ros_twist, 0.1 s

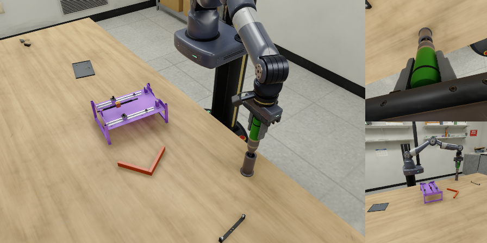R 346 595 202, 0 -1 -100, -13 -99 1, 36. Base. Camera 935 978 842, -46 -58 -67, -79 61 1

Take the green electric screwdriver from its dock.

twist: {linear: {x: 0.000, y: -0.002, z: 0.186}, angular: {x: 0.00, y: 0.00, z: 0.00}}
gripper: {position: 0.000}
cmd_vel: {linear: {x: 0.000, y: 0.000}, angular: {z: 0.00}}
